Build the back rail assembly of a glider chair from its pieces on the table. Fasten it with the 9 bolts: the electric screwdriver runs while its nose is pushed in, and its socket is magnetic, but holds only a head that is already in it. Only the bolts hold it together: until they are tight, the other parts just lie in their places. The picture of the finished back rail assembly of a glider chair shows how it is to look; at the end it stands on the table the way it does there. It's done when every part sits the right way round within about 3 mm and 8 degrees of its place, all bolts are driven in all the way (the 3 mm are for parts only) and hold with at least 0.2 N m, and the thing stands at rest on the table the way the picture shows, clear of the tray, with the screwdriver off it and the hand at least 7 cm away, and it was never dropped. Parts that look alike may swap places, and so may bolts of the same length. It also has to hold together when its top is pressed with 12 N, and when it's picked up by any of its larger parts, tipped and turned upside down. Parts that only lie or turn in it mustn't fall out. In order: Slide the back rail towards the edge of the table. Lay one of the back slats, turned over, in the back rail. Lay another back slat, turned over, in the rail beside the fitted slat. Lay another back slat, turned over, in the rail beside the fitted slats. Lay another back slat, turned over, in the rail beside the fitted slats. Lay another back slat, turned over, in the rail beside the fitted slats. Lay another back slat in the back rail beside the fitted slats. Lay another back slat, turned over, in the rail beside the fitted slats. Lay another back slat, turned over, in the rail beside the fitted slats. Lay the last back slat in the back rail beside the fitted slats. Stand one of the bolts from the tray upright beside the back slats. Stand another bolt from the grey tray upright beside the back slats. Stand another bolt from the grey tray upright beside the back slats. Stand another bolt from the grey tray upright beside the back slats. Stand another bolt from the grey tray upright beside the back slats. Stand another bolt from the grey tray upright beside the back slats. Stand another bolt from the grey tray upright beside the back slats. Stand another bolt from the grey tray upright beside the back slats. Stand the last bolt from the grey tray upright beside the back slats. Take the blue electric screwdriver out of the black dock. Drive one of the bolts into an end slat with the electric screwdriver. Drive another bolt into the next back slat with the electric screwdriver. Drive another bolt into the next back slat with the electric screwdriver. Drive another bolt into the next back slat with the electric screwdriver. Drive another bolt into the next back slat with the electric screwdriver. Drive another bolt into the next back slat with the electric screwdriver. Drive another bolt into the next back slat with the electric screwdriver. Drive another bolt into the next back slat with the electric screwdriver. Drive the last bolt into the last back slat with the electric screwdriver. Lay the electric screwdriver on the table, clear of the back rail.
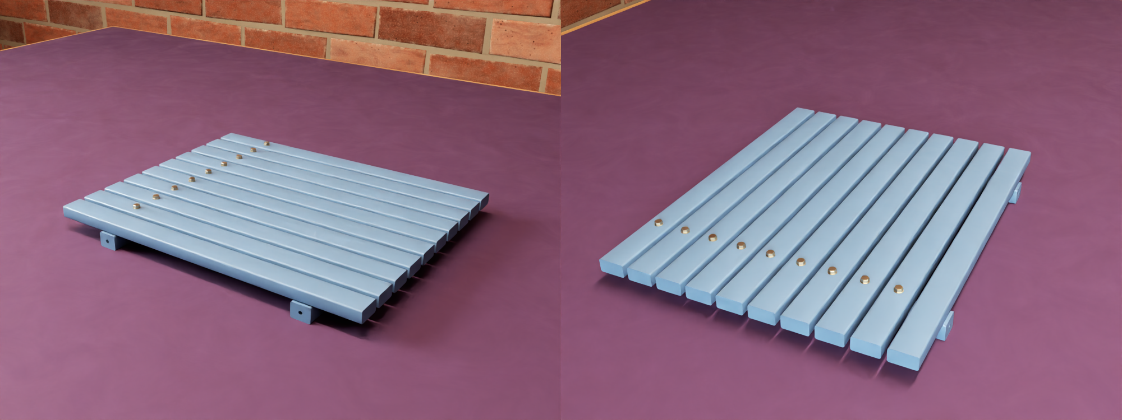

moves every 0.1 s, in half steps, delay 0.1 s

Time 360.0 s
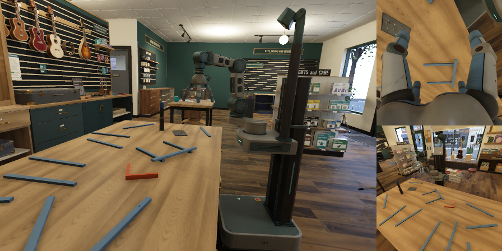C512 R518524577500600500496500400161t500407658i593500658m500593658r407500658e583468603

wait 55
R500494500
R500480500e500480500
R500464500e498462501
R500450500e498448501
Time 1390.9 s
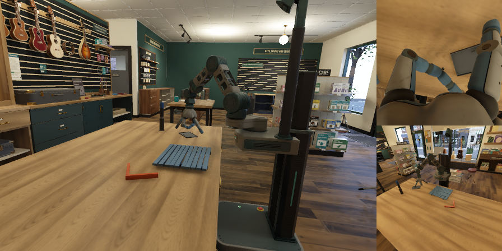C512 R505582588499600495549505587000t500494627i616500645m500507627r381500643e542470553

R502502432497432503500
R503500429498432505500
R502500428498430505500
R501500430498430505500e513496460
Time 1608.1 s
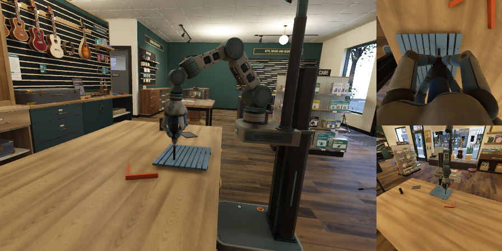C512 R487558479499600500444499583025t500477655i521500656m500521655r478500656e548459496

R500508500t501514494i472501483m504476486r526501485
Rt501514493i472501483m504476486r526501485
R501508502t501514493i472501483m504476486r526501485
Rt501514493i472501483m504476486r526501485
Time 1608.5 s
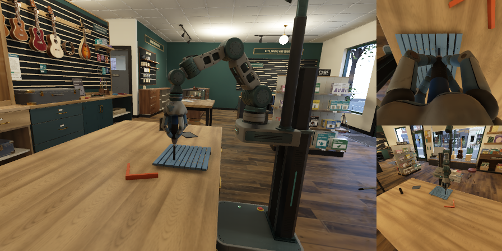C512 R487558479499600500444499583025t500477655i522500656m500521655r478500656e548459496

Rt501514493i473501483m504476486r526501485
Rt501514493i472501483m504476486r526501485
Rt501514493i472501483m504476486r526501485
Rt501514493i472501483m504476486r526501485
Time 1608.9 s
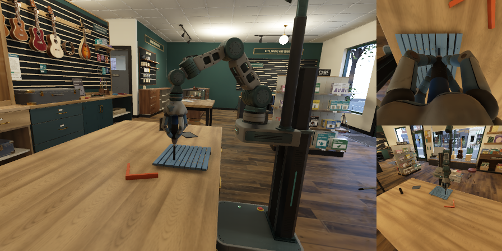C512 R487558479499600500444500583025t500477655i522500656m500521655r478500656e548459496

Rt501514493i472501483m504476486r526501485
Rt501514493i472501483m504476486r526501485
Rt501514493i472501483m504476486r526501485
Rt501514493i472501483m504476486r526501485
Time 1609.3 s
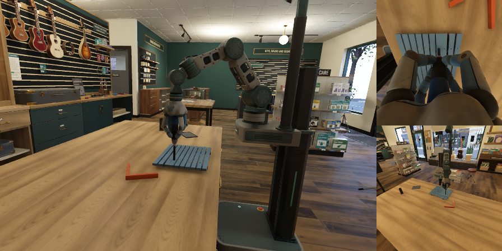C512 R487558479499600500444500583025t500477655i522500656m500521655r478500656e548459496

Rt501514493i472501483m504476486r526501485
Rt501514493i472501483m504476486r526502485
R500508500t501514493i472501483m504476486r526502485
Rt501514493i472501483m504476486r526502485
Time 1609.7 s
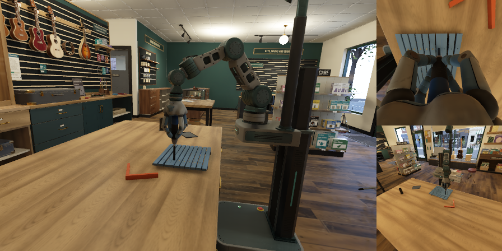C512 R487559479499600500444500583025t500477655i522500656m500521655r478500656e548460496

Rt501514493i472501483m504476486r526502485
Rt501514493i472501483m504476486r526502485
Rt501514493i472501483m504476486r526502485
R501508502t501514493i472502483m504476486r526502485
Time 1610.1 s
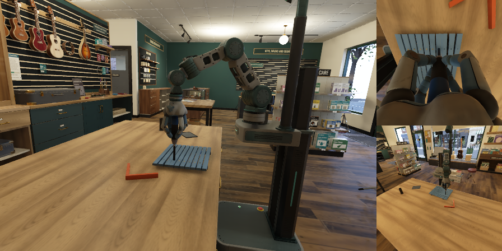C512 R486559479499600500444499583025t500477655i522500656m500521655r478500656e548460496

Rt501514493i472502483m504476486r526502485
Rt501514493i472502483m504476486r526502485
R500508500t501514493i472502483m504476486r526502485
Rt501514493i472502483m504476486r526502485
